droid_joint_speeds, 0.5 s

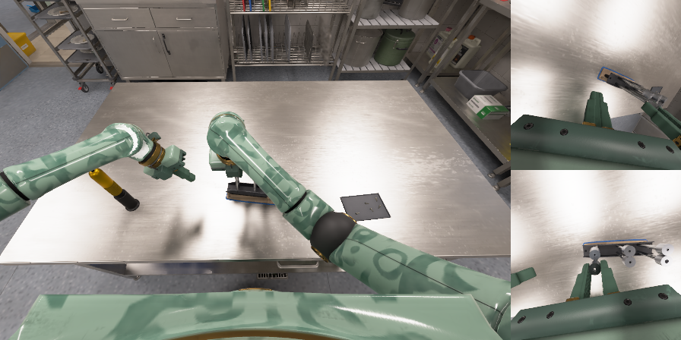R joints 38 -14 -44 80 56 -132 93, 456 60 930, 19 1 -98, 5 -100 0, 18. L joints 52 51 -68 93 107 -70 56, 460 203 902, 5 -50 -86, 9 -86 50, 0. Torso joints 405. Base. Head 0 55. Camera 117 0 1431, 57 0 -82, 0 -100 0

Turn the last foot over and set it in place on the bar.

[-0.01, 0.01, -0.02, -0.01, -0.02, 0.04, -0.01, 1.00, 0.00, 0.00, 0.00, 0.00, 0.00, 0.00, 0.00, 1.00, 0.000, 0.000, 0.000, 0.000, 0.00, 0.00]
